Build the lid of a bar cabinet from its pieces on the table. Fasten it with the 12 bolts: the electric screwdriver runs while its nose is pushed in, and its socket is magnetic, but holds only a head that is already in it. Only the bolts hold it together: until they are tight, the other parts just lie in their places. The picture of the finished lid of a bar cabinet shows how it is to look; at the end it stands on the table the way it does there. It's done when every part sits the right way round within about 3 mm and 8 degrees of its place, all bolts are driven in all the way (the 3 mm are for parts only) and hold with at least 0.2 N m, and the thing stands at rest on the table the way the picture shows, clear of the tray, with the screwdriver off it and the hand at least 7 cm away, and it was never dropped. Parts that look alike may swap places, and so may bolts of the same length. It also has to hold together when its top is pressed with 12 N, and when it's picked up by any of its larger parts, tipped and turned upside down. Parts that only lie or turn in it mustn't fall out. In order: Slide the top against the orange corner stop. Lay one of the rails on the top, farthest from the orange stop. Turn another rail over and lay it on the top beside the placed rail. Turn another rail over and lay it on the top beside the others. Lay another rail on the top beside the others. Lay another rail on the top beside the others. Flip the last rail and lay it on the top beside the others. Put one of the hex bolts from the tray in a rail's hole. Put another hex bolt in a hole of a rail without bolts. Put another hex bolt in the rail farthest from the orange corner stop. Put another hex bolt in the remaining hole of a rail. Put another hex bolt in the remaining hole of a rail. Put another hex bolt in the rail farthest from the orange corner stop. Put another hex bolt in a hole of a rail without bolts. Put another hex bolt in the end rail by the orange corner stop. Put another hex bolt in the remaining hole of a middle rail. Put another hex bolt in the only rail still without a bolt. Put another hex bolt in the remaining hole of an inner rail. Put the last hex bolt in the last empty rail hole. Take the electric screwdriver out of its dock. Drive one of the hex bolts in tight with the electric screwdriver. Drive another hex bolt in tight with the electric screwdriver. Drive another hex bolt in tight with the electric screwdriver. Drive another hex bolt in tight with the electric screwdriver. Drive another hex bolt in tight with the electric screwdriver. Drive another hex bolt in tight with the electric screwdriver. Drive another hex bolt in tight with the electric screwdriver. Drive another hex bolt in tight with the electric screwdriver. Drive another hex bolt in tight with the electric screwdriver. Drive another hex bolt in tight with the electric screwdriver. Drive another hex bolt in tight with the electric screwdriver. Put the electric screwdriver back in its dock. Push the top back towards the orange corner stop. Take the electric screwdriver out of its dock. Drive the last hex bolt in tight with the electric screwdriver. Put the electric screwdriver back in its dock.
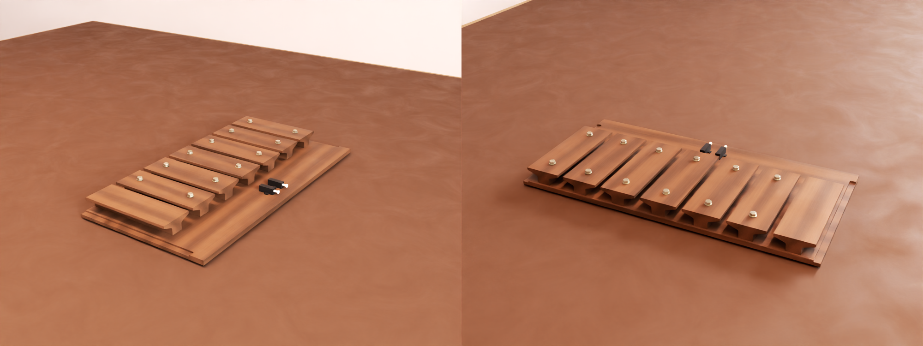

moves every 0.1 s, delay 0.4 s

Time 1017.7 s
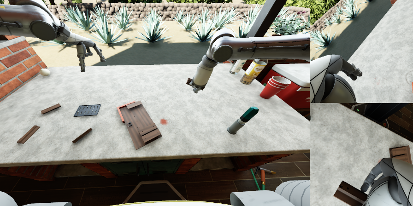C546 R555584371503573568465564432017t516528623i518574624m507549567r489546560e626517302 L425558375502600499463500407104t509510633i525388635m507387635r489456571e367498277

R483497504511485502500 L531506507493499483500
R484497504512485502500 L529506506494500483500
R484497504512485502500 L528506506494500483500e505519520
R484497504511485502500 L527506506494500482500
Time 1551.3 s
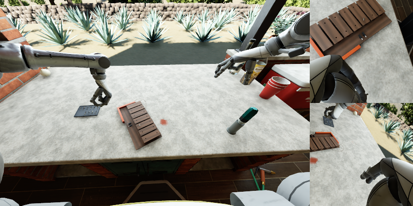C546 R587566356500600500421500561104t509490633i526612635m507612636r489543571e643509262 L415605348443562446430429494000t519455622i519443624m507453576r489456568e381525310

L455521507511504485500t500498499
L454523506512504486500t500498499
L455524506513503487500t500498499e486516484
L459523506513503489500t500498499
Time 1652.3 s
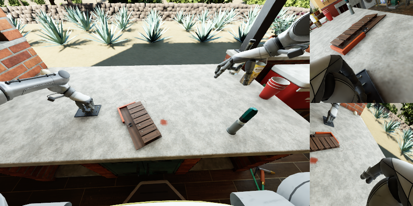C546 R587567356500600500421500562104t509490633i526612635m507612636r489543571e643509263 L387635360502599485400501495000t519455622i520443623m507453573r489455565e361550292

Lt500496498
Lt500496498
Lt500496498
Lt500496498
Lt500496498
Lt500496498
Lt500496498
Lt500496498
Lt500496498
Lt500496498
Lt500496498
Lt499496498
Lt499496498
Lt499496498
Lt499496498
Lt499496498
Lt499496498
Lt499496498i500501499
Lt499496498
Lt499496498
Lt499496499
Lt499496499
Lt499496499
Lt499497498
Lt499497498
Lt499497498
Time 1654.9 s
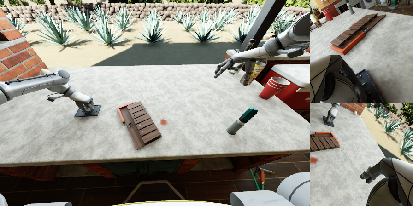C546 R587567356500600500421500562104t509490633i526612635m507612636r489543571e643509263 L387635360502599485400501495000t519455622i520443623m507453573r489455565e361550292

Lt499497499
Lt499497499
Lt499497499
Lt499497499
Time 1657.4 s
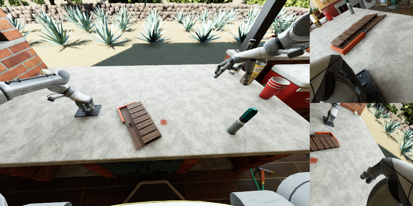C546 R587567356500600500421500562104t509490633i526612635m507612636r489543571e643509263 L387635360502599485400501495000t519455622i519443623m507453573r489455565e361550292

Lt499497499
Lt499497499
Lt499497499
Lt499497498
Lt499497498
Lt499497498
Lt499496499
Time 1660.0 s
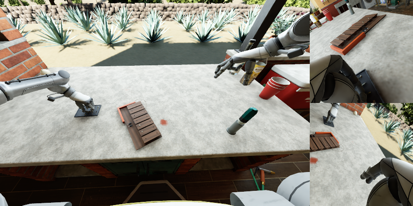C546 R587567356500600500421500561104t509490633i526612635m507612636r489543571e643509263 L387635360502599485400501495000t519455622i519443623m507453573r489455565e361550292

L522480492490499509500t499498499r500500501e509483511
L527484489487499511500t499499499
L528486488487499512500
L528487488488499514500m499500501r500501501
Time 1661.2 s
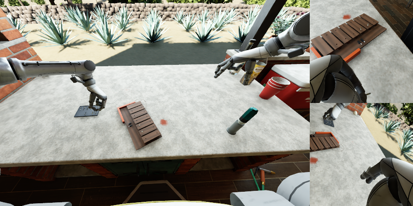C546 R587566356500600500421500562104t509490633i526612635m507612636r489543571e643509263 L412615348464578449410456497000t519455622i519443623m507453576r489456567e372533303

L525496487503497518500i500502500
L525496488505497517500e527485515
L525497488507497516500t500498499
L524498488508497516500t500498499
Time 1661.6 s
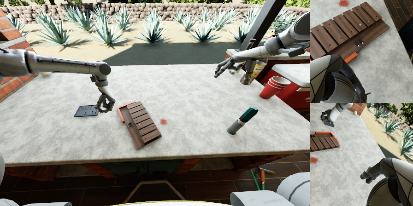C546 R587566356500600500421500562104t509490633i526612635m507612636r489543571e643509262 L423612342446564445426433496000t519454623i519443623m507453576r489456567e380527310

L523498488509497516500t500498499
L523498488511497514500t500498499
L523498488512497513500t500498499
L522499487513497513500t500498499
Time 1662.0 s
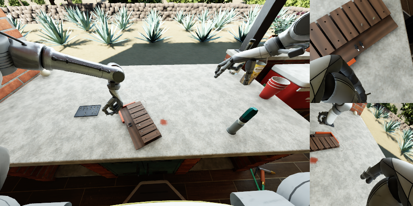C546 R587566356500600500421500562104t509490633i526612635m507612636r489543571e643509262 L434611338433552447446417486000t519455623i519443624m507453576r489456567e391521316

L521499487514498512500t500498499
L521499488514498511500t500498499e537489508
L520501488515498510500t500498499
L520501488516498509500t500498499
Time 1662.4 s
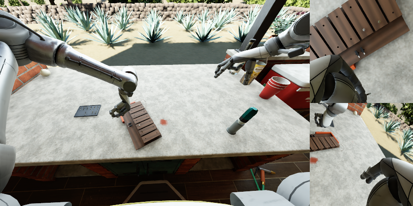C546 R587566356500600500421500562104t509490633i526612635m507612636r489543571e643509262 L443611333425545451467411470000t519455623i519443624m507453576r489456567e404516321

L520501487516499508500t500498499
L520501487517499507500t500498499
L520502487517499506500t499498499
L520502487518500505500t499498499
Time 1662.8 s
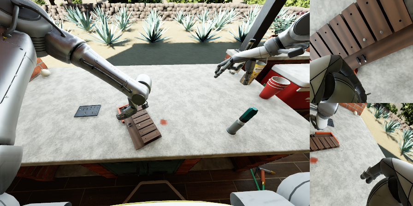C546 R587566356500600500421500562104t509490633i526612635m507612636r489543571e642509262 L451611329419541458481414452000t519455623i519443624m507453576r489456567e419511325

L519503487518500504500t499498499
L519504487518501503500t499498499
L518505487518501502500t499498499
L519505488518501502500t499498499
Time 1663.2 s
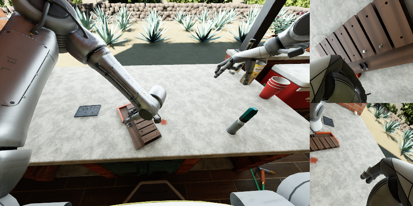C546 R587566356500600500421500562104t509490633i526612635m507612636r489543571e642509263 L461612324415542468492430429000t519455623i519443624m507453576r489456567e436509326

L520505489518502501500t499498499
L520506488518502501500t499498499
L519506488519502500500t499498499
L518506488518503500500t499498499
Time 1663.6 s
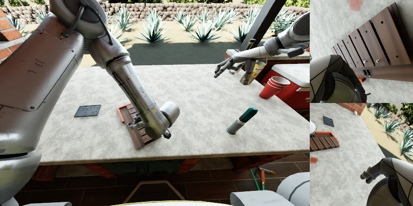C546 R587566356500600500421500562104t509490633i526612635m507612636r489543571e642509263 L470614320413545481494452412000t519455623i519443624m507453576r489456567e454510326

L517508488517503500500t499498499
L514511490515502499500t499498499e528527494
L511515493511502499500t499498499e513536502
L506515495506501500500t499498499e504533505
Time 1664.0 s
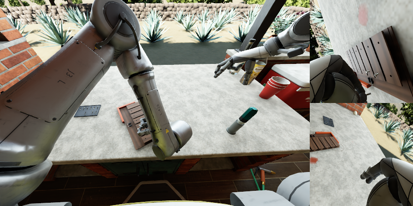C546 R587566356500600500421500562104t509490633i526612635m507612636r489543571e642509263 L479617316412547497492478403000t519455623i519443624m507453576r489456567e473514322

L501511497503501500500t499498499e499524505
L500506498t499498499e495516506
L499503498500500500500t499498499e494513506
L499501499t499498499e493511505
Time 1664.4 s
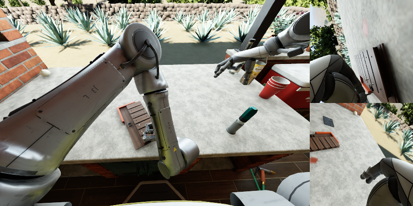C546 R587566356500600500421500562104t509490633i526612635m507612636r489543571e642509263 L484622314412547508489497401000t519455623i519443624m507453576r489456567e485524319

L499501500t499498499e492511505
Lt499498499e492510505
Lt499498499e494508504
Re499501502 L499500499t499498499
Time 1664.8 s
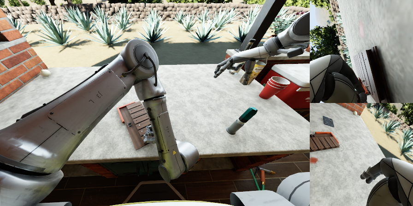C546 R587566356500600500421500562104t509490633i526612635m507612636r489543571e642509263 L485626313412547510488499401000t519455623i519443624m507453576r489456567e484533321

Lt499498499
Lt499498499
L499499499t499498499
Lt499498499
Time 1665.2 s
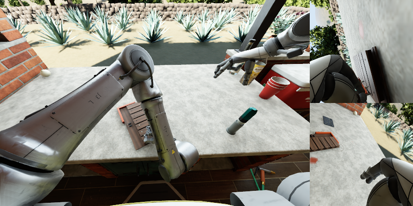C546 R587567356500600500421500562104t509490633i526612635m507612636r489543571e642509263 L485626313412547510488499401000t519455623i519443624m507453576r489456567e481537324

Lt499498499
Lt499498499
Lt499498499
Lt499498499
Lt499498499
Lt499498499
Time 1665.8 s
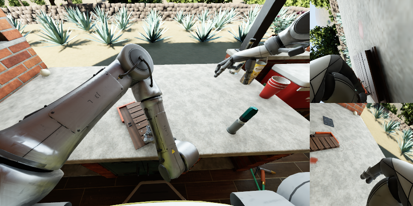C546 R587566356500600500421500562104t509490633i526612635m507612636r489543571e642509263 L485625313412547510488499401000t519455623i519443624m507453576r489456567e480536324

Lt499498499
Lt499498499
Lt499498499
Lt499498499
Lt499498499
Lt499498499
Lt499498499
Lt499498499
Lt499498499i500502499
Lt499498499
Lt499498499
Lt499498499
Lt499498499
Lt499498499
Lt499498499
Lt499498499
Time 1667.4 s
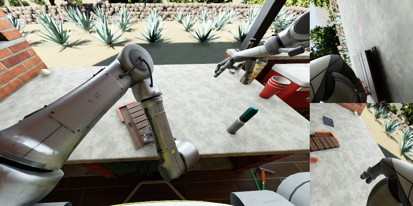C546 R587566356500600500421500562104t509490633i526612635m507612636r489543571e642509263 L485625313412547510488499401000t519455623i519443624m507453576r489456567e480536324

Lt499498499
Lt499498499
Lt499498499
Lt499498499
Lt499498499
Lt499498499
Lt499498499
Lt499498499
Lt499498499
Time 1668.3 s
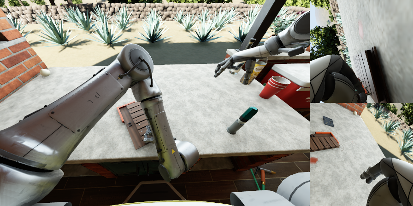C546 R587566356500600500421500562104t509490633i526612635m507612636r489543571e642509263 L485625313412547510488499401000t519455623i519443624m507453576r489456567e480536324

Lt499498499
Lt499498499
Lt499498499
Lt499498499
Lt499498499
Lt499498499
Lt499498499
Lt499498499
Lt499498499
L500500499501500502500t499498499
L500501498501501503500t499498499
L501501498501502505500t499498499e512501494
L501501498501502506500t499498499
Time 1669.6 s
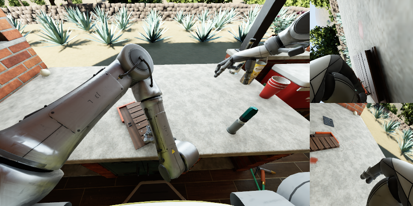C546 R587566356500600500421500562104t509490633i526612635m507612636r489543571e642509263 L485625313412547510488499401000t519455623i519443624m507453576r489456567e480536324

L501501498500501504500t499498499e510501495
L499501499t499498499
L498502499t499498499
Lt499498499
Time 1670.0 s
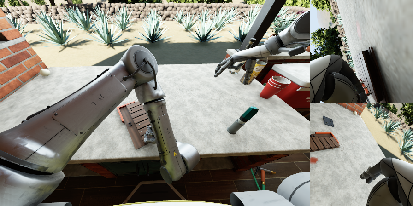C546 R587565356500600500421500562104t509490633i526612635m507612636r489543571e642509263 L486625313410541512486500401000t519455623i519443624m507453576r489456567e484537322

Lt499498499
L499500499t499498499
L499500500t499498499
L499501500t499498499
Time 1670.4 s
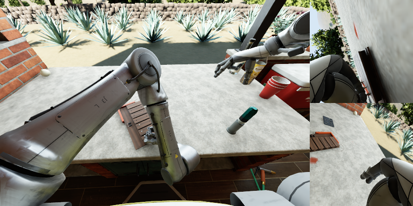C546 R587566356500600500421500561104t509490633i526612635m507612636r489543571e642509263 L486627313409539513486499401000t519455623i519443624m507453576r489456567e486538321

Lt499498499
Lt499498499
L500500499t499498499
L500501499t499498499
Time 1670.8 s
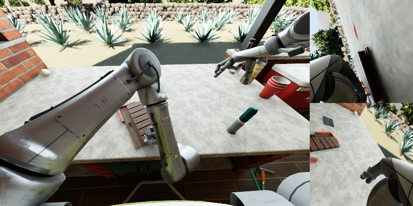C546 R587566356500600500421500562104t509490633i526612635m507612636r489543571e642509263 L485627313409539513486499401000t519455623i519443624m507453576r489456567e486538321

Lt499498499
Lt499498499
Lt499498499
Lt499498499
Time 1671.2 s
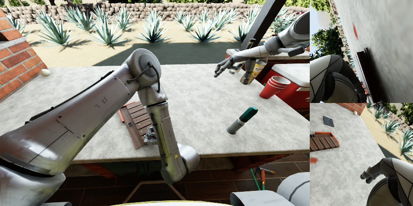C546 R587566356500600500421500561104t509490633i526612635m507612636r489543571e642509263 L486627313409539513486499401000t519455623i519443624m507453576r489456567e486538321

Lt499498499
Lt499498499
Lt499498499
L499500499t499498499
L499501498t499498499m500500501r500500501
Lt499498499
L499501499t500499500i500501500
Li500501500r500500499
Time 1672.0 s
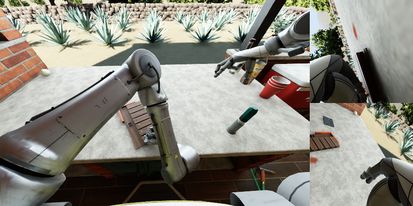C546 R587566356500600500421500562104t509490633i526612635m507612636r489543571e642509263 L486628313409539513486499401000t519455623i519443624m507453576r489456567e486539321

Lt500501500i500499500m500500499
hold
Lt500503500i500498500m500500501r500500501
Lt499505500i499495500m500500502r500500502
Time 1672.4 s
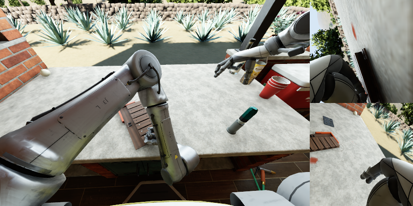C546 R587566356500600500421500562104t509490633i526612635m507612636r489543571e642509263 L486628313409539513486499401000t519455623i519443624m507453576r489456568e486539321

Lt499507500i499494500m500500502r500500503
Lm499500502
Lm499500502r500500502
Lm500500502
